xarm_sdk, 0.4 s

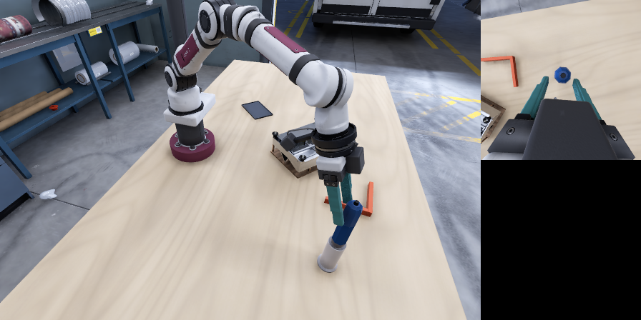R 504 -312 208, 34 -10 -93, -28 -96 0, 50. Camera 400 -648 591, -23 71 -66, 95 30 0
arm.set_servo_cartesian([503.7, -311.6, 207.9, 179.8, -20.9, -16.1])
arm.set_gripper_position(531)

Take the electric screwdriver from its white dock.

arm.set_servo_cartesian([518.5, -315.7, 167.6, 179.7, -21.4, -16.0])
arm.set_gripper_position(435)
